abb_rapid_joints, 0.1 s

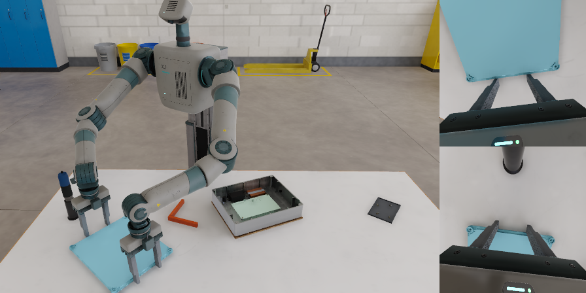R joints 66 -2 -85 51 -114 82 151, 684 45 17, -1 -5 -100, -99 13 0, 78. L joints 60 34 -66 59 63 -82 -75, 725 371 21, 1 4 -100, -99 13 0, 78. Torso joints 769. Base. Camera 1230 1025 896, -73 -51 -46, -57 82 -1
T_ROB_R: MoveAbsJ [65.9,-2.0,-84.6,51.0,-114.2,81.8,151.4], vmax, fine, tool0;
T_ROB_R: g_MoveTo 77.9;
T_ROB_L: MoveAbsJ [59.5,33.6,-66.2,58.7,62.7,-82.1,-75.4], vmax, fine, tool0;
T_ROB_L: g_MoveTo 78.0;
Set_torso [768.9];
Set_base [0.0,0.0,0.0];

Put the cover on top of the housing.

T_ROB_R: MoveAbsJ [67.5,-0.8,-83.0,55.5,-113.0,82.8,154.0], vmax, fine, tool0;
T_ROB_R: g_MoveTo 77.8;
T_ROB_L: MoveAbsJ [60.6,34.5,-64.9,62.1,65.1,-84.8,-74.6], vmax, fine, tool0;
T_ROB_L: g_MoveTo 78.1;
Set_base [0.0,-0.1,0.0];
